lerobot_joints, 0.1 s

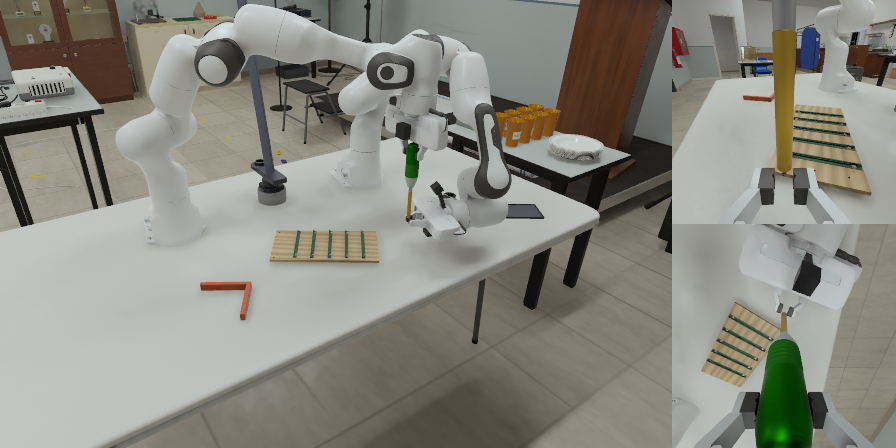R joints 31 32 23 77 -14 76 -35, 536 155 319, 0 -5 -100, 100 0 0, 36. L joints -21 46 21 112 60 89 28, 540 168 115, -35 -94 0, -94 35 0, 14. Camera 1429 -676 786, -73 48 -49, 55 83 0
{"right_j1.pos": 31.2, "right_j2.pos": 32.1, "right_j3.pos": 22.6, "right_j4.pos": 76.9, "right_j5.pos": -13.9, "right_j6.pos": 75.9, "right_j7.pos": -35.2, "right_grip.pos": 45, "left_j1.pos": -20.8, "left_j2.pos": 45.9, "left_j3.pos": 20.8, "left_j4.pos": 111.7, "left_j5.pos": 60.2, "left_j6.pos": 88.7, "left_j7.pos": 27.9, "left_grip.pos": 17}

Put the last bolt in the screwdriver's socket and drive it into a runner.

{"right_j1.pos": 31.2, "right_j2.pos": 32.0, "right_j3.pos": 22.7, "right_j4.pos": 76.8, "right_j5.pos": -13.9, "right_j6.pos": 76.1, "right_j7.pos": -35.3, "right_grip.pos": 0, "left_j1.pos": -20.8, "left_j2.pos": 46.0, "left_j3.pos": 20.8, "left_j4.pos": 111.7, "left_j5.pos": 60.2, "left_j6.pos": 88.7, "left_j7.pos": 27.9, "left_grip.pos": 15}
